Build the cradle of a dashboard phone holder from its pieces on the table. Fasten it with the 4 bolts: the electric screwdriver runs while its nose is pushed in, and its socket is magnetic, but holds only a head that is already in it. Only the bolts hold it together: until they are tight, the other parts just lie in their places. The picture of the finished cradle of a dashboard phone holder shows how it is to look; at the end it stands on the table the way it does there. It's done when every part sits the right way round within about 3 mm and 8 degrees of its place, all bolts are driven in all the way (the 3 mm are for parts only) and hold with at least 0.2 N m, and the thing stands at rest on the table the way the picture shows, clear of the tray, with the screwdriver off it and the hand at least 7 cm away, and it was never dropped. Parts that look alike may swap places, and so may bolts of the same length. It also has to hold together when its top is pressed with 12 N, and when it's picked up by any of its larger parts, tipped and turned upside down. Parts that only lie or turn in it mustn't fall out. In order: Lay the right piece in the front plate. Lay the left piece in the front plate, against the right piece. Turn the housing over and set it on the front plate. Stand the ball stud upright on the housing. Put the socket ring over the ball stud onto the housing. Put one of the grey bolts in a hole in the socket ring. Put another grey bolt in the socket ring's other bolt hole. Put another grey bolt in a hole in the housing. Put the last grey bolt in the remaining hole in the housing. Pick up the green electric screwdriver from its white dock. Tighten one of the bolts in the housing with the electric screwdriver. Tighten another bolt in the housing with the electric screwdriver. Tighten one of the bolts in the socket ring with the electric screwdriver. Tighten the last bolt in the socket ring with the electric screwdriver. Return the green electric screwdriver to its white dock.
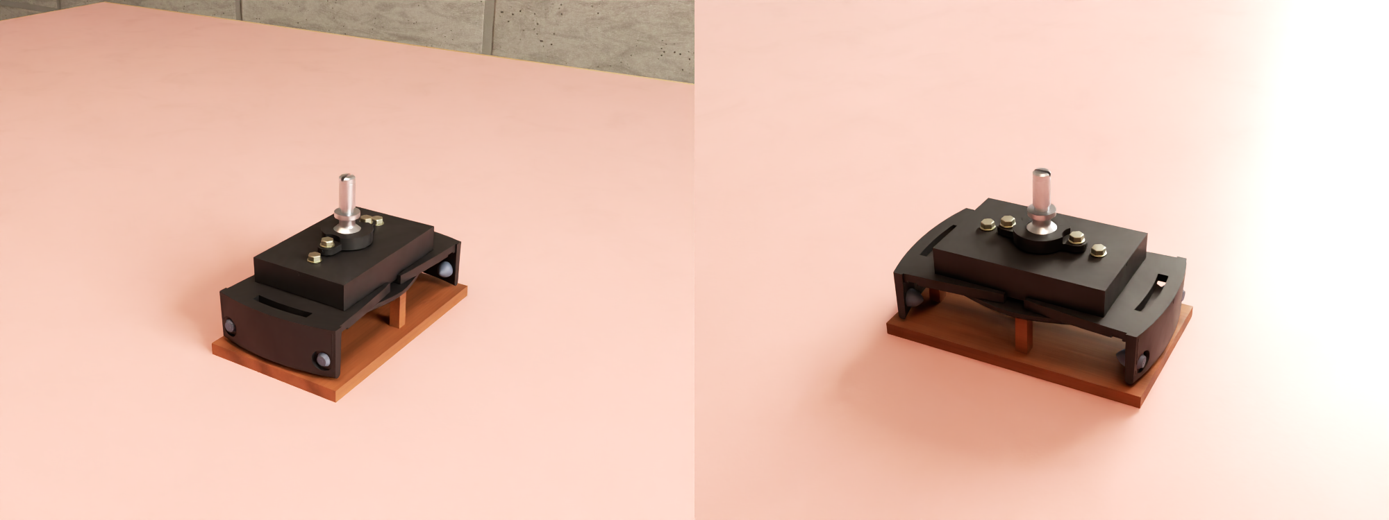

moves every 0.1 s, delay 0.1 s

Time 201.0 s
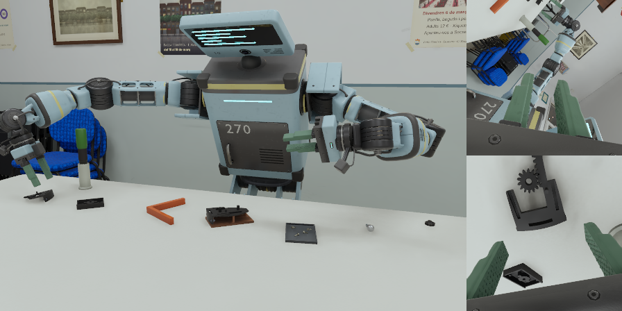C512 R346583551536593501496500600085e381511601 L535539486410516540467415459025e640540518

hold
hold
hold
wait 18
R500504500
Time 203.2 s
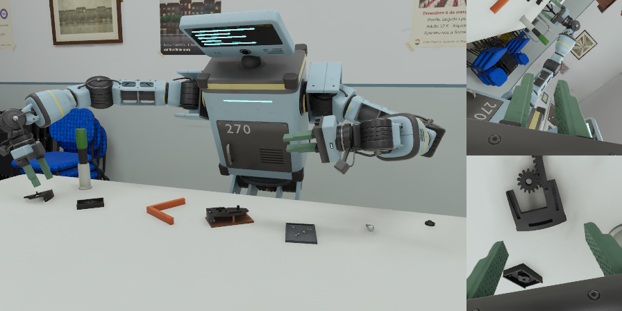C512 R346583551536593501496500600085e381511601 L535539486410516540467415459025e640540518

R501510499500500501500
R503517498e499509500
R503521498
R503520499e500513500
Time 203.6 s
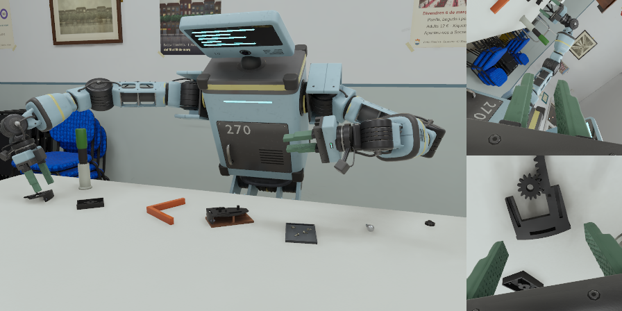C512 R347590551535593502496500600085e381514600 L535539486410516540467415459025e640541518

R503515499
R502512500
R502508499
hold
